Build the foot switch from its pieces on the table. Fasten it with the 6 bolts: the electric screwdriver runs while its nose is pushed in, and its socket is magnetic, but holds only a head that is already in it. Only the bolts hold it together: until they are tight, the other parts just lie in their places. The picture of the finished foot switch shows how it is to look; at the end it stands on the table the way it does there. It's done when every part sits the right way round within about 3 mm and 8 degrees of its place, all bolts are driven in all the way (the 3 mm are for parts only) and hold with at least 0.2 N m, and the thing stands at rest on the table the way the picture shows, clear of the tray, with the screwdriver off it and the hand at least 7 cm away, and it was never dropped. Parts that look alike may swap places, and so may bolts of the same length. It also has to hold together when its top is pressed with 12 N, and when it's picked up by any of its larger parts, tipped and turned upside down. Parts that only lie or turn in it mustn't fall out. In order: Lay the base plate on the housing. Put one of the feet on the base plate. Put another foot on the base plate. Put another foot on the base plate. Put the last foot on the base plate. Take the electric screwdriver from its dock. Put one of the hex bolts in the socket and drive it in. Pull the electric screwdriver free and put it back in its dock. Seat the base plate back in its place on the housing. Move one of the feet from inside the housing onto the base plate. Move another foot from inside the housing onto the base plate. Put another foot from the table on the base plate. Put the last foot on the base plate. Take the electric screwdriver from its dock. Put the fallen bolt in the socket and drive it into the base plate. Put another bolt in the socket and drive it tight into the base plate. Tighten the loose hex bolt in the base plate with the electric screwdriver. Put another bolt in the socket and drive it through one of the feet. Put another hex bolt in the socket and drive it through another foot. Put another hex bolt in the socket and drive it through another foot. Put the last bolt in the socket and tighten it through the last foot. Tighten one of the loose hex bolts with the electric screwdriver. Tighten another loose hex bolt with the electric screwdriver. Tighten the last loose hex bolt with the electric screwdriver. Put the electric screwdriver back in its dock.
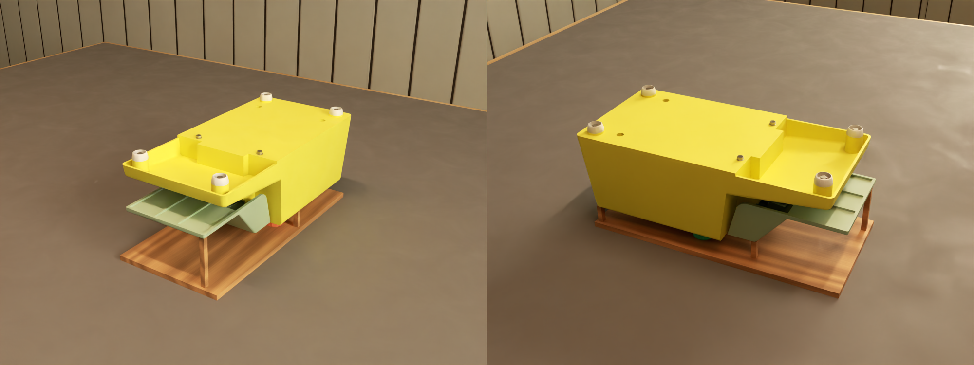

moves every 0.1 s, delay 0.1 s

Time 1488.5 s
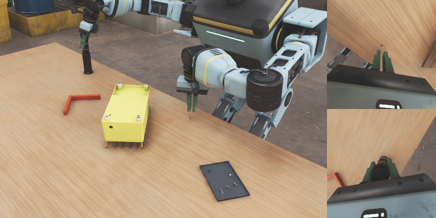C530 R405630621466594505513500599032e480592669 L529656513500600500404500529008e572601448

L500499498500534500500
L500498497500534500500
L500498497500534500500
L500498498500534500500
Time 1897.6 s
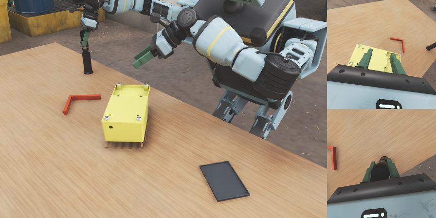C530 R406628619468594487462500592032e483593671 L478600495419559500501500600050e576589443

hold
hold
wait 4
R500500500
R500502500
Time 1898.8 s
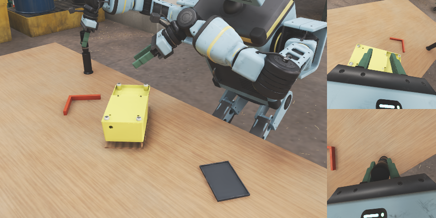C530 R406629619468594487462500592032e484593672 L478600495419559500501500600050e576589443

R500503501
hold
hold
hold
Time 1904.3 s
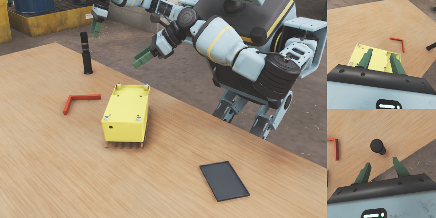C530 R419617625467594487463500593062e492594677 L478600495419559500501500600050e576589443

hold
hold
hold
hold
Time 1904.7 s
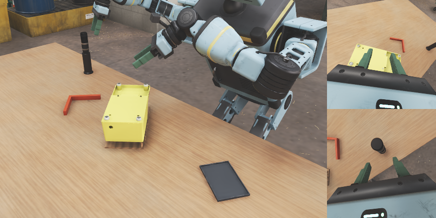C530 R420615625467594487462500593062e492594677 L478600495419559500501500600050e576589443

hold
hold
hold
hold
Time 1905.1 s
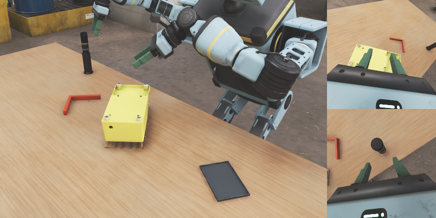C530 R420615625467594487463500593062e492594677 L478600495419559500501500600050e576589443

hold
hold
hold
hold
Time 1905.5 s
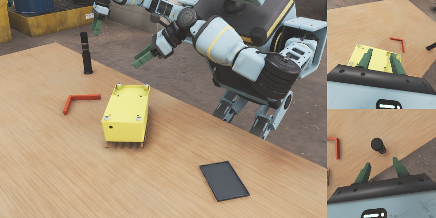C530 R420615625467594487463500593062e492594677 L478600495419559500501500600050e576589443

done
